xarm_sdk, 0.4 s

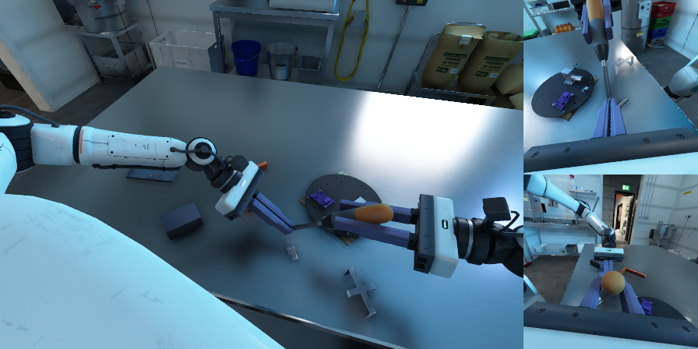R 438 50 923, -13 96 -26, 99 11 -7, 34. L 417 154 811, 14 -78 -61, -99 -17 0, 3. Base. Head 33 48. Camera 137 43 1317, 57 37 -74, 54 -84 0
right.set_servo_cartesian([437.7, 50.3, 923.3, -165.3, -74.6, 82.4])
right.set_gripper_position(226)
left.set_servo_cartesian([417.0, 153.8, 811.0, -179.7, -52.2, -80.4])
left.set_gripper_position(18)
base.move(0.0, 0.0, 0.0)
head.move(32.7, 47.5)

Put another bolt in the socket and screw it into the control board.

right.set_servo_cartesian([436.0, 58.6, 916.6, -165.2, -74.7, 82.2])
right.set_gripper_position(0)
left.set_servo_cartesian([416.9, 153.6, 811.4, -179.6, -52.3, -80.5])
left.set_gripper_position(35)
head.move(32.6, 47.5)
